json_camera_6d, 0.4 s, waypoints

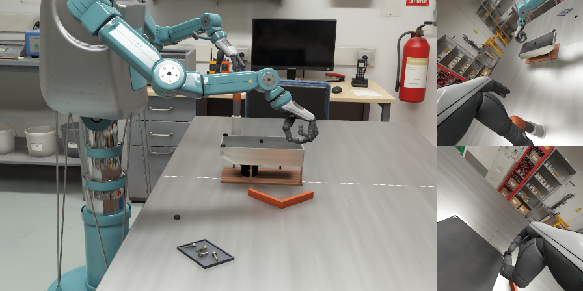R 246 -3 1677, 3 97 26, 100 0 -9, 3, tips 18 33 107, 18 58 108, 6 45 63. L 36 -271 2169, -1 96 27, -76 -18 62, 96, tips 15 12 123, 21 -106 124, 4 -106 125. Base. Camera 1323, 2 -96 -26
{"right": {"position": [0.246, -0.003, 1.677], "rotation": [0.088, -0.258, 0.962, 0.996, -0.004, -0.092], "gripper": 0.003, "thumb": [0.018, 0.033, 0.107], "index": [0.018, 0.058, 0.108], "middle": [0.006, 0.045, 0.063]}, "left": {"position": [0.036, -0.271, 2.169], "rotation": [-0.645, 0.195, -0.739, -0.764, -0.183, 0.619], "gripper": 0.096, "thumb": [0.015, 0.012, 0.123], "index": [0.021, -0.106, 0.124], "middle": [0.004, -0.106, 0.125]}, "base": [0.000, 0.000, 0.000]}

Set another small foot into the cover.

{"right": {"position": [0.247, 0.016, 1.682], "rotation": [0.087, -0.258, 0.962, 0.996, -0.005, -0.092], "gripper": 0.000, "thumb": [0.017, 0.038, 0.104], "index": [0.019, 0.051, 0.105], "middle": [0.006, 0.044, 0.063]}, "left": {"position": [0.035, -0.271, 2.169], "rotation": [-0.643, 0.196, -0.740, -0.765, -0.186, 0.616], "gripper": 0.096, "thumb": [0.015, 0.012, 0.123], "index": [0.021, -0.106, 0.124], "middle": [0.004, -0.106, 0.125]}, "base": [0.000, 0.001, 0.000]}
